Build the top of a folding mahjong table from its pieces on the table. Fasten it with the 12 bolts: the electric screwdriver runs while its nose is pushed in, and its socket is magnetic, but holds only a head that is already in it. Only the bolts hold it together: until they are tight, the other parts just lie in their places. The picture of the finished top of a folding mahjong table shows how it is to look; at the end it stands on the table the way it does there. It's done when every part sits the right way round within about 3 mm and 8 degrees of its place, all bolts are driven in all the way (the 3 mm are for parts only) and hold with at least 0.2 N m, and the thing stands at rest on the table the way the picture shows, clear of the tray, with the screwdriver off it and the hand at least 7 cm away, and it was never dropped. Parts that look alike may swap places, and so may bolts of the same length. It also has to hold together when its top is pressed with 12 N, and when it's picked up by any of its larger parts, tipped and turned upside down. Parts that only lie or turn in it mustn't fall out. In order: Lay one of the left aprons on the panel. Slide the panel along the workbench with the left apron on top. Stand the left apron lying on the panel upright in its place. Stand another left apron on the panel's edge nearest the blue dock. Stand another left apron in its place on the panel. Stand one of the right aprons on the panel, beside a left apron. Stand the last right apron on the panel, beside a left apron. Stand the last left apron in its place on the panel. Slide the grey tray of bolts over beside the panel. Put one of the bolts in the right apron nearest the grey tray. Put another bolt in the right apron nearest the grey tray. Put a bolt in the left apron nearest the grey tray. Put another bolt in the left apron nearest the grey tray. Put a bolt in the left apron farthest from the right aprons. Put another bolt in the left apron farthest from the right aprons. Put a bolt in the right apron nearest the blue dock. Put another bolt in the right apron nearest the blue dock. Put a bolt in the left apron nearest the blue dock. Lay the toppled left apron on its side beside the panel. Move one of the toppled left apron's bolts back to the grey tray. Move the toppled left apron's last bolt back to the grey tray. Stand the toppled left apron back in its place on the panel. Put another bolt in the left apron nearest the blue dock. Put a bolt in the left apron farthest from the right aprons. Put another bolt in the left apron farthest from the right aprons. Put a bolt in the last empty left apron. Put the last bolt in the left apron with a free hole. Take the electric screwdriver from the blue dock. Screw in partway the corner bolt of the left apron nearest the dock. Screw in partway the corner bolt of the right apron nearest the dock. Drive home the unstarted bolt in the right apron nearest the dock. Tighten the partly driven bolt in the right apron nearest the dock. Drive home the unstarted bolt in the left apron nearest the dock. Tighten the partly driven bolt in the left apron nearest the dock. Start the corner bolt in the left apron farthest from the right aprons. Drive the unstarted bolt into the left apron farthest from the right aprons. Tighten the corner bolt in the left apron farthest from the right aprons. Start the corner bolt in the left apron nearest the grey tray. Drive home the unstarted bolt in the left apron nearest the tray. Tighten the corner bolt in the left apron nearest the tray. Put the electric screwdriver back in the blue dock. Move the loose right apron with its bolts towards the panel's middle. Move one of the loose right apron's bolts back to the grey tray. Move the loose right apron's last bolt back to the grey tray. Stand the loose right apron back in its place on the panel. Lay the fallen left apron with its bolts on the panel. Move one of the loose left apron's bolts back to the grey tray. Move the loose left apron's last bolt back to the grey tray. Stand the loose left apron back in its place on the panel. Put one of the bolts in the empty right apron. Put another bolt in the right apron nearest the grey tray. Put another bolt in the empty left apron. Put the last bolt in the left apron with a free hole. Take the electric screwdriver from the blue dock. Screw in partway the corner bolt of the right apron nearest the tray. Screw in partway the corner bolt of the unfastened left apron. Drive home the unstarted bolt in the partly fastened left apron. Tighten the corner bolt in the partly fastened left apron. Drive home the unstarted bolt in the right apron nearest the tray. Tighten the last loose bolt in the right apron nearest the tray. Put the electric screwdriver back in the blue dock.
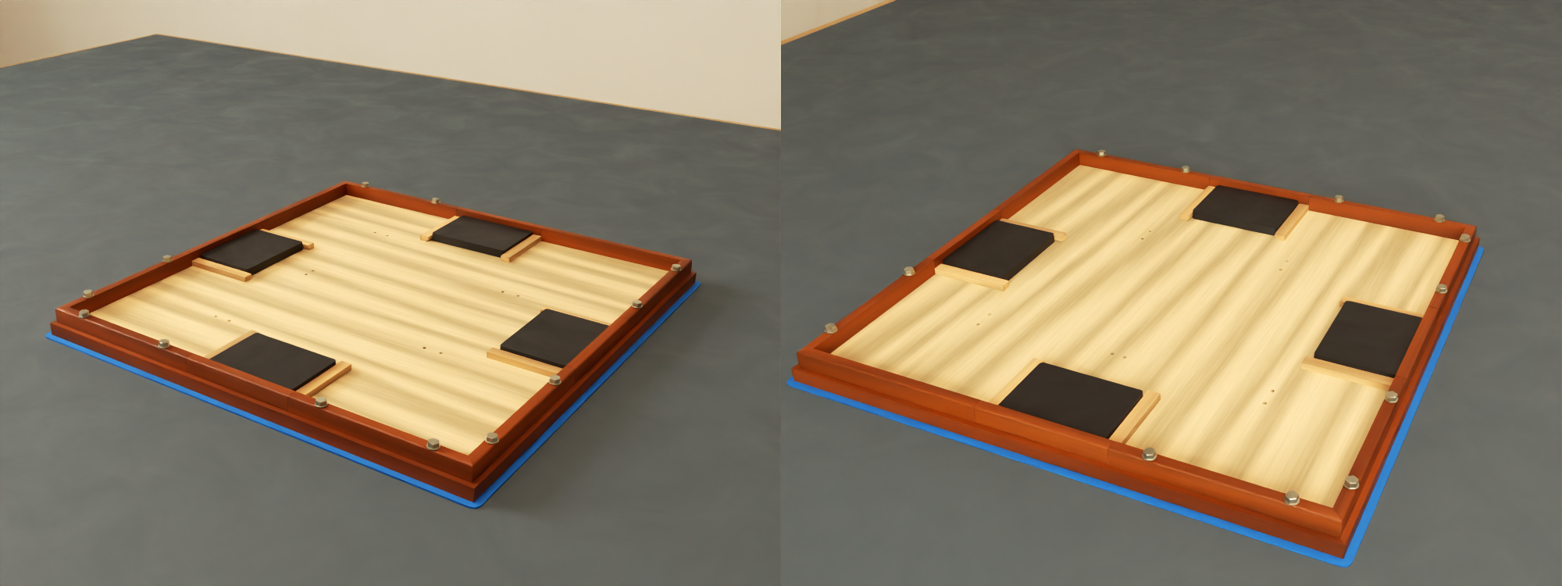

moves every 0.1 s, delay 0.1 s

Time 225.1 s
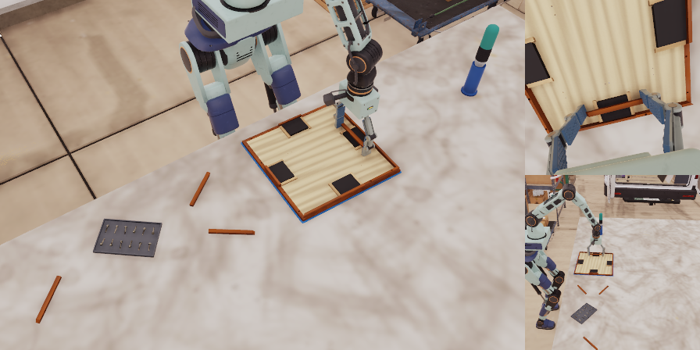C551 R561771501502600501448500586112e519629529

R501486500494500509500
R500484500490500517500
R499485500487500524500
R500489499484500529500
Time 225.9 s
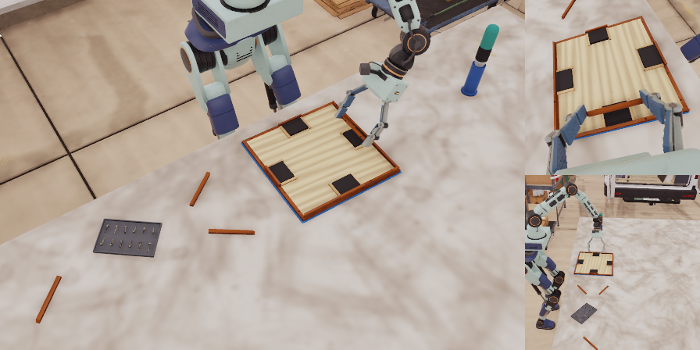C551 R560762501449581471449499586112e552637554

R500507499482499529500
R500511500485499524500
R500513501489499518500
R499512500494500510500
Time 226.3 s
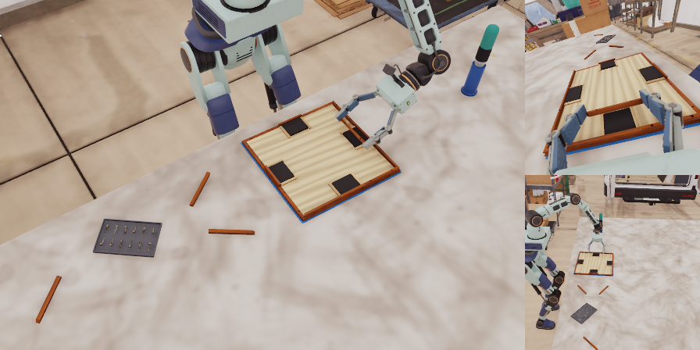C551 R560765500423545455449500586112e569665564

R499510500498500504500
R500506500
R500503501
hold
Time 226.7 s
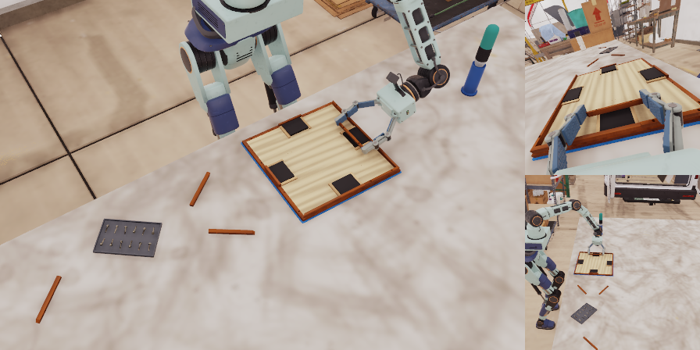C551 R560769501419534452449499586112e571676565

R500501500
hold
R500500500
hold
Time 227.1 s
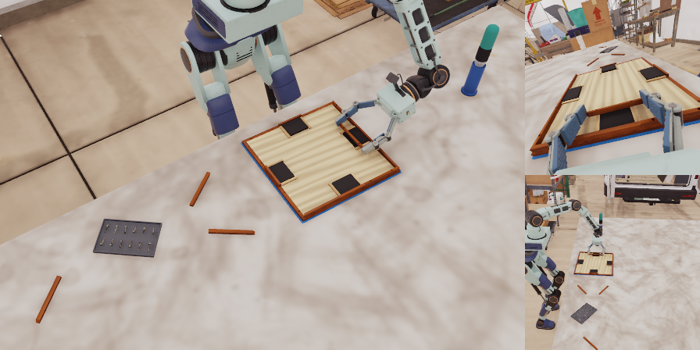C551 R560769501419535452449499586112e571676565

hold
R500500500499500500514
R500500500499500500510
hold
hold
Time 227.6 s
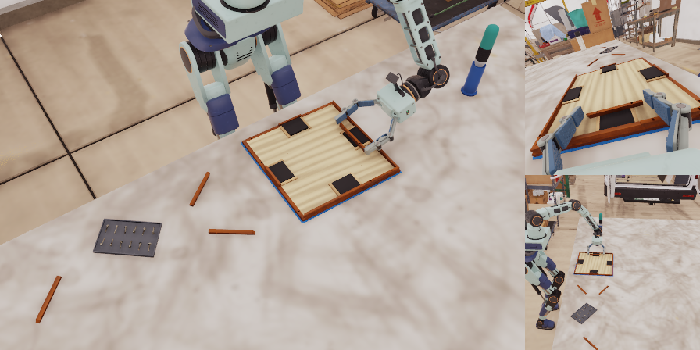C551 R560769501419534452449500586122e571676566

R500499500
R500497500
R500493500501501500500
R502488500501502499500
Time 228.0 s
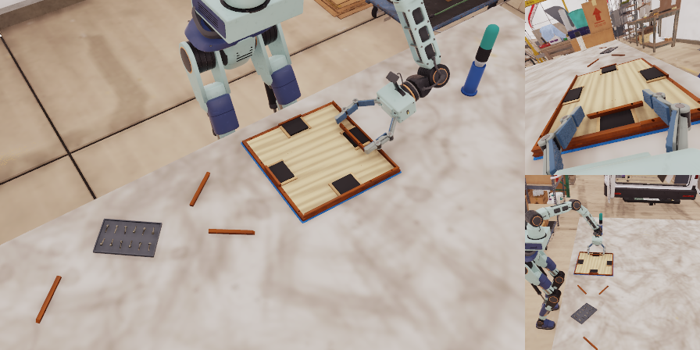C551 R560768501419534452449500586122e571676566

R504484499502506496490
R507483499504512491500
R510484498506519486479
R512488498506524482500
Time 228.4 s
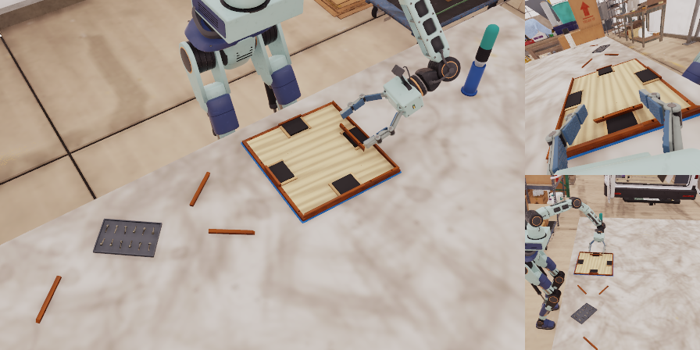C551 R562761501418544465461500592109e569669562

R512492498505527480486
R510494499503529478500
R507496499501529477486
R505497499498529477500
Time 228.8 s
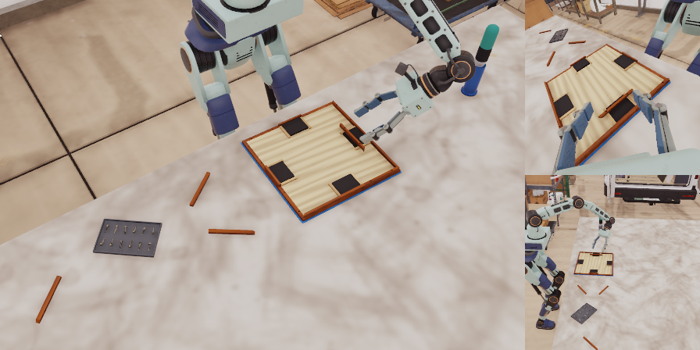C551 R567758500428570500500500600085e561663548

R502499500496529478486
R499500501494529478500
R497500501491529479486
R494500501489528480500
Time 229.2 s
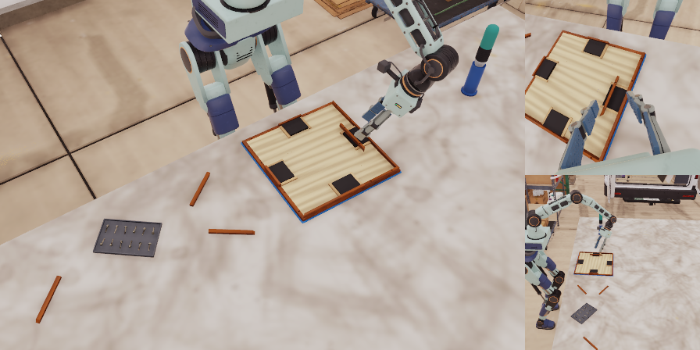C551 R568758500464591519547501588053e545642539

R491502501487528482487
R487505501486528484500
R488508501486525486494
R489511501488520490500
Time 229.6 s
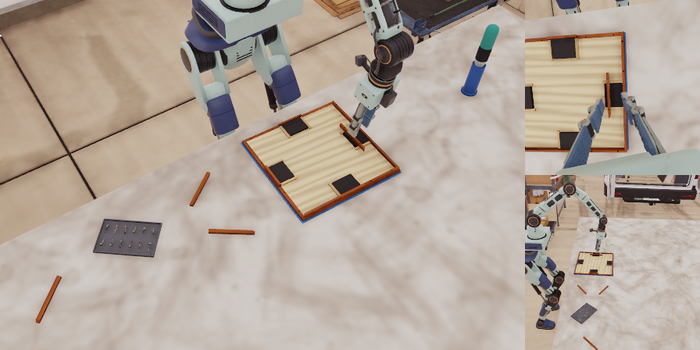C551 R564759501491599510576500565037e535628542

R492511501492513494500
R496509500496506497500
R498506500
R500503500500500500500
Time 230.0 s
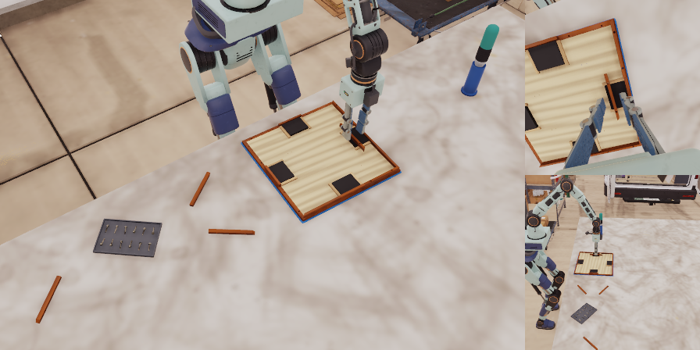C551 R561763501500600500586500552035e531623545

R500501500
R500500500
hold
hold
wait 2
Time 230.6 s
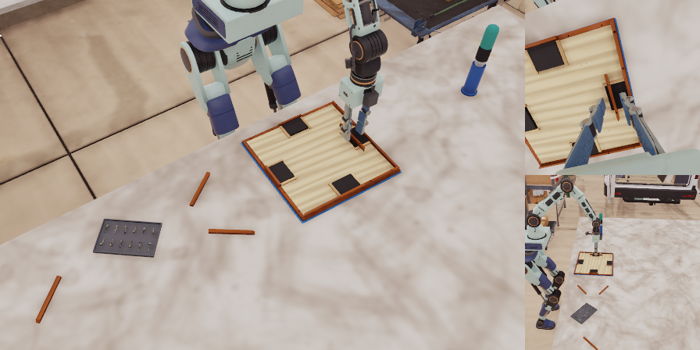C551 R561764501500600500586500552035e532623545

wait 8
R500500500500500500492
R500502500
R500504500500500500485
R501506500
R501507500500499500496
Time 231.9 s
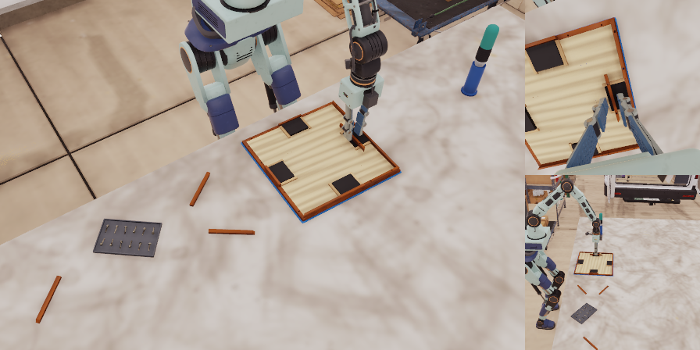C551 R561765501500600500586500552016e532624544

R500506500
R500503500
hold
hold
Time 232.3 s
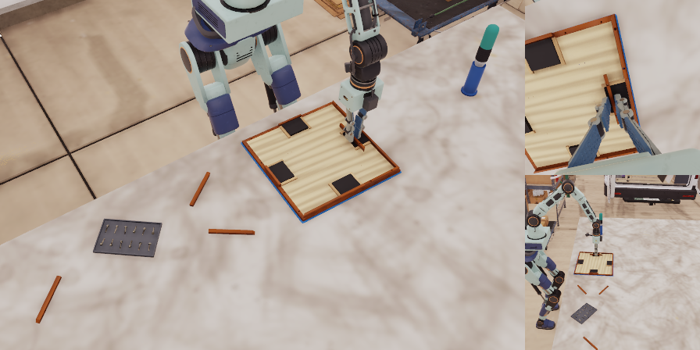C551 R561767501500600500585500552012e533625543

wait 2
R499500500500500500488
hold
R500500500
hold
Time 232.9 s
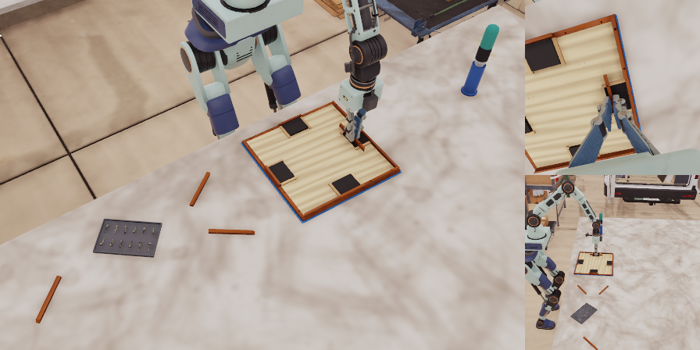C551 R561767501500600500585500552005e533625543

hold
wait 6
R500499500
R500496500
R498491501500502500500
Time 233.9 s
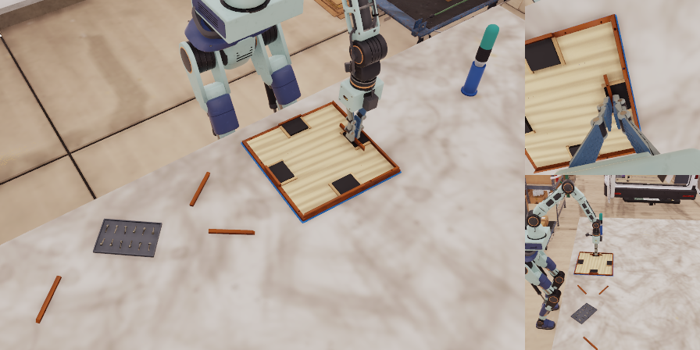C551 R561767501500600500585500552005e533625543

R494485501500504500500
R486482501500510500500
R475483502500518500500
R464486504500525500500
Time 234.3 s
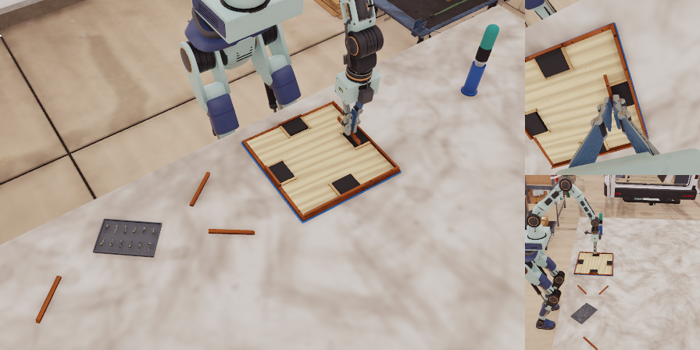C551 R557760501500600500591500542005e530621546

R456489505500531500500
R452493505501534501500
R451496505501535501500
R451498506500536501500
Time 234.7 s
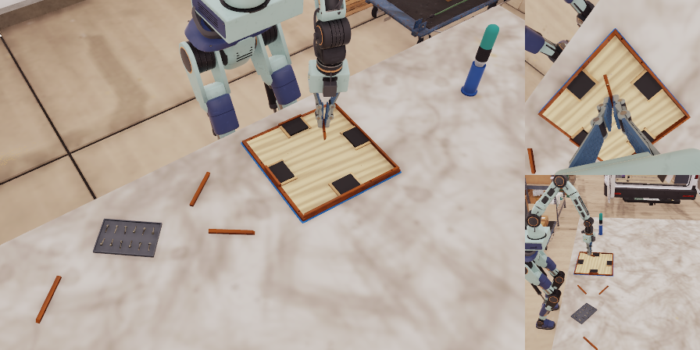C551 R535756503500600500600500490005e521613550

R449500506500536500500
R449502505500535500500
R449504504501535501500
R453507504501533501500
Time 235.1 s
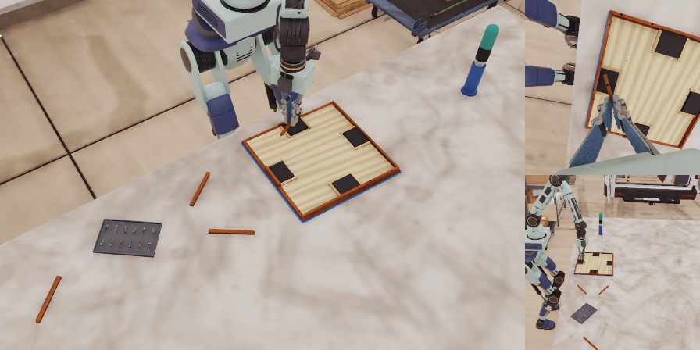C551 R512757505501600500580500440005e514610549

R457512504500530501500
R466515504500523501500
R478516503500515501500
R489513502500508501500
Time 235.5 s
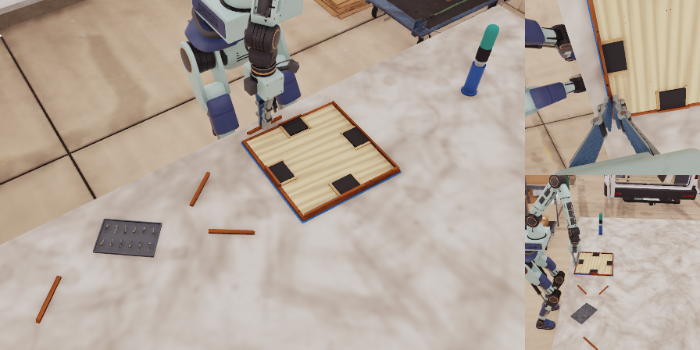C551 R498763507500600500554500416005e509613542

R496509500500503500500
R499504500
R501501500
R501500500
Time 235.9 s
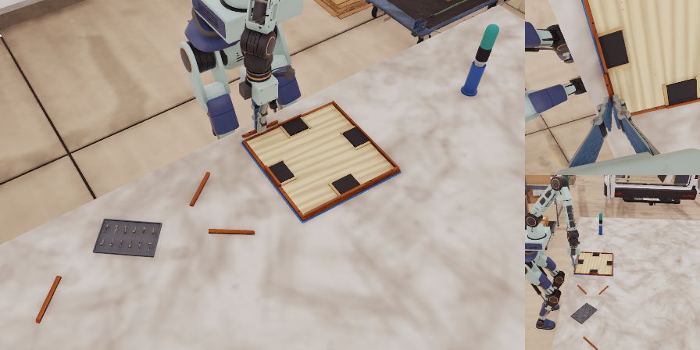C551 R497765507500600500552500414005e508614540

hold
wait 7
R500501500
R500503500
R500505500
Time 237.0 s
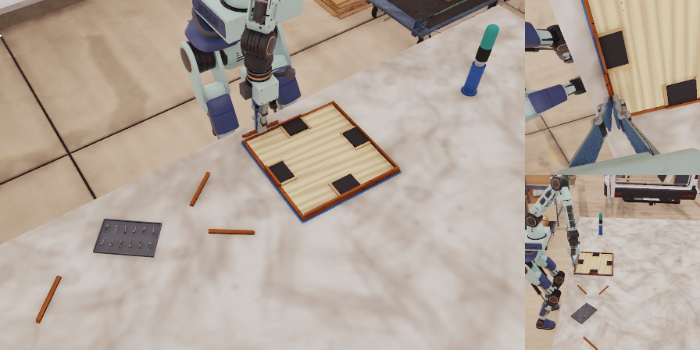C551 R497765507500600500552500414005e508615540

R500507500
R501506499
R502504499499500500500
R501502499
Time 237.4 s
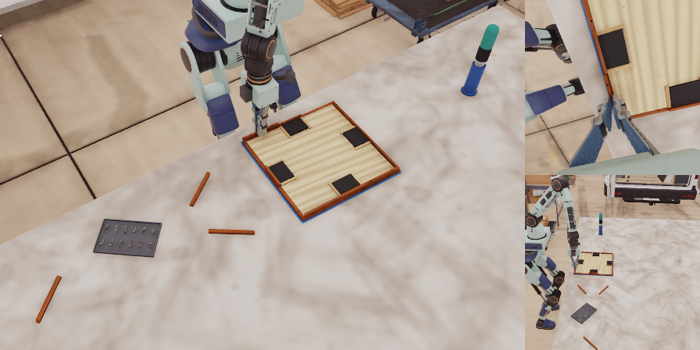C551 R497768507500600501552501414005e508616538

R500502500
hold
hold
hold
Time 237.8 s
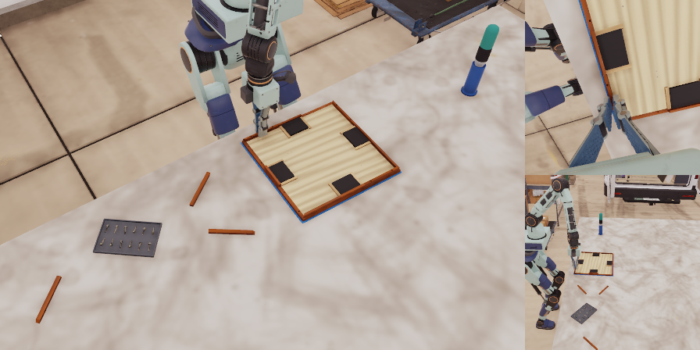C551 R497769506500600500552500414005e508617537

hold
hold
R500500500500500500514
R500500500500500500507
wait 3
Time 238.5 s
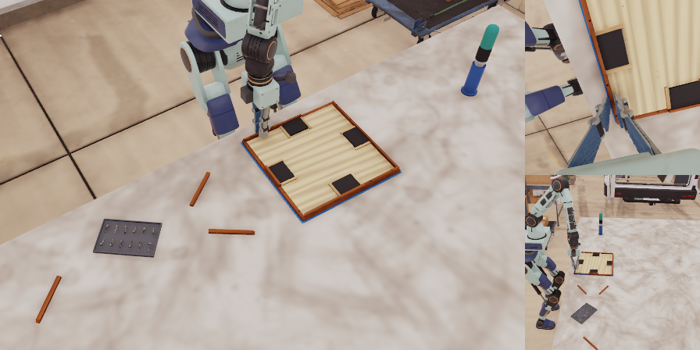C551 R497769506500600500552500414013e508617537

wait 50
R500499500
R500497500
R500493499500500500503
R498488497500502500500
R495484493500504500512
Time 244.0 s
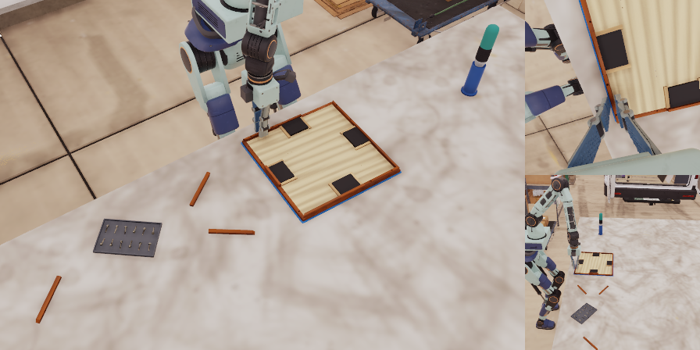C551 R497766506500600500551500414016e508615540

R488484485500508500500e506497506
R481486476500512500523
R475491468500516501500
R470495463500519501530
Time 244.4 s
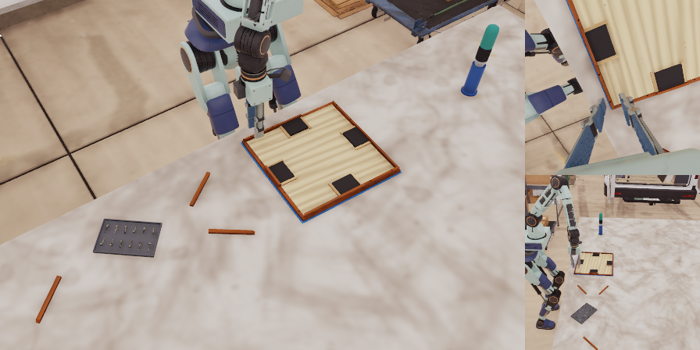C551 R492760500500600499541499409040e509614541

R469498461500521501500
R468501461500521501531
R469504461500520501500
R469506461499520501530
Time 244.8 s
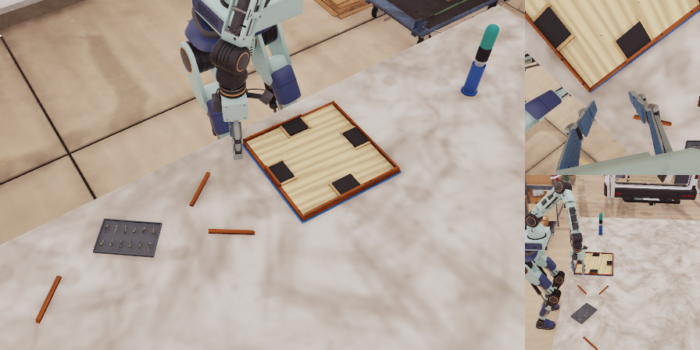C551 R478759481499600501508501400088e509625529

R470508462499520501500
R470510463499519501524
R474514467499517501500
R479517474499513501508
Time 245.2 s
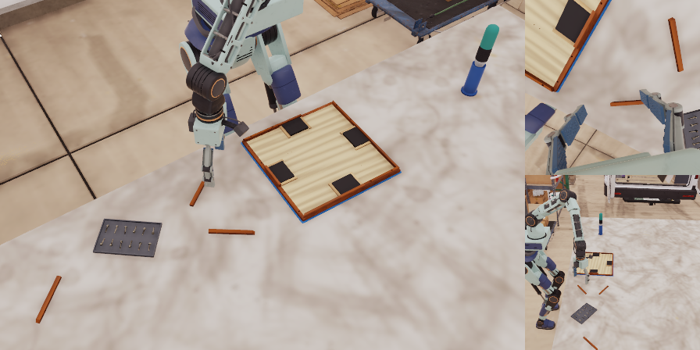C551 R465763465498600502479501402125e505638517

R486518483499508500500
R492516490499505500500
R498511497
R500507500
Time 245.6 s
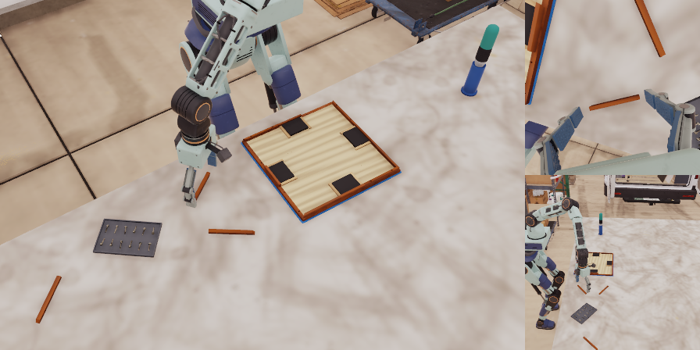C551 R459770458498600502468501405128e502645513

hold
hold
hold
hold
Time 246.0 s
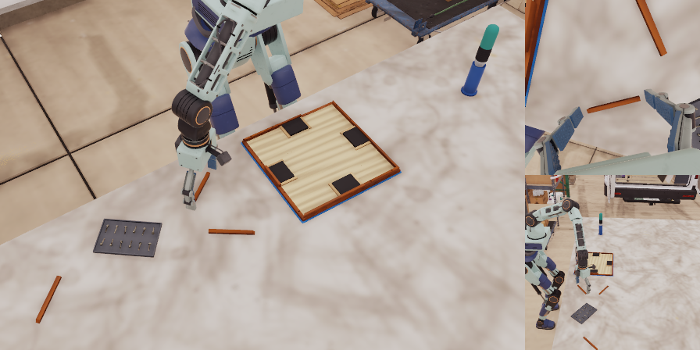C551 R459772458497600501468500405128e502646513

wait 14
R500501500500500500496
R500503501
R500505501500500500493
R500506500
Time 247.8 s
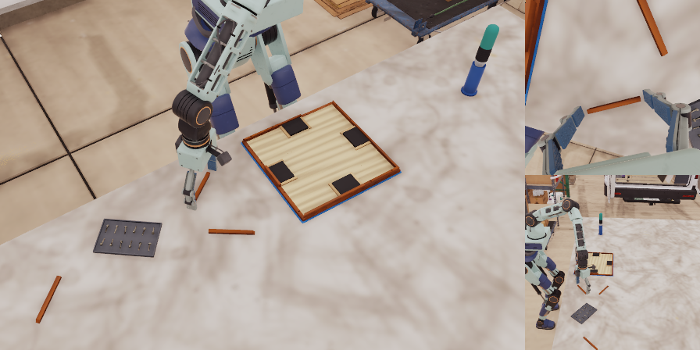C551 R459773459497600501468500405120e502647512

R500504500
hold
hold
hold
hold
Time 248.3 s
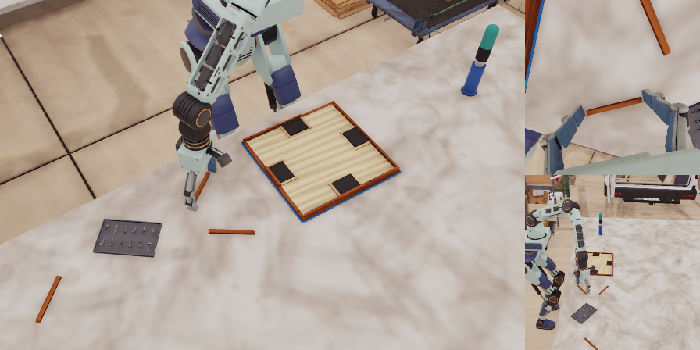C551 R459774459497600501468500405121e502647512

R500500500500500500484
hold
hold
hold
hold
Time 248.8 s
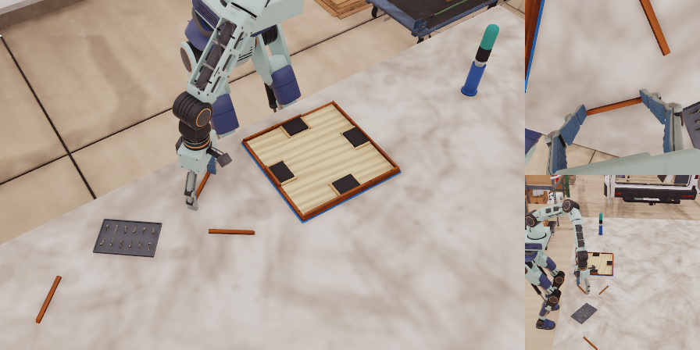C551 R459774459497600501468500405113e502647512

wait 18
R500498499
R501494500
R503488501499500499500
R507483504499499499500
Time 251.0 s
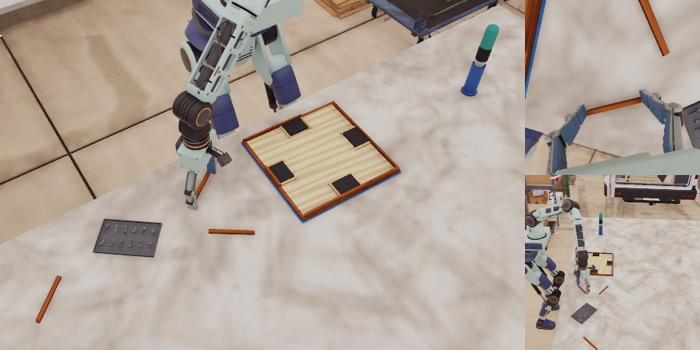C551 R460772459498600501468500405113e502645513

R517481509499497497500
R528482514499496495500
R539484519498495492500
R545485523498494490500
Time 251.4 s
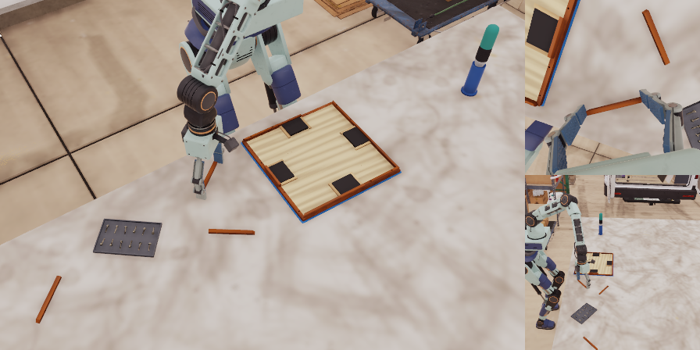C551 R469764463503600498472499404113e504634520

R548487524498492489500
R548489524499491488500
R547490523499491487500
R547491523499491486500e493484513
